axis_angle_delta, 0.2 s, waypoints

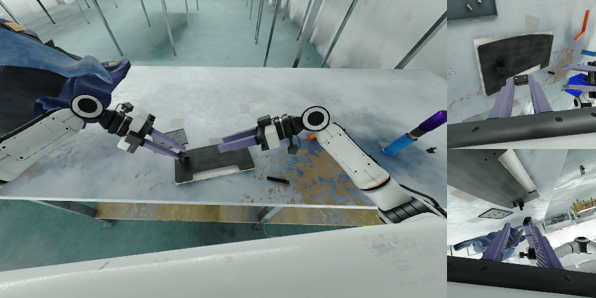R 442 -44 144, 13 88 -46, -86 33 39, 46. L 454 116 105, -11 -72 -69, 25 -69 68, 29. Base. Head -6 54. Camera 143 -8 530, 59 -6 -81, -10 -99 0

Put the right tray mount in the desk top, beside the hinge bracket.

right position: 0.1 -0.9 0.2; rotation: 0.85 0.17 -0.49 11.5; gripper: 4.9
left position: 0.3 -4.5 1.2; rotation: -0.76 0.08 0.65 16.5; gripper: 0.0
base: 0.0 0.0 0.0
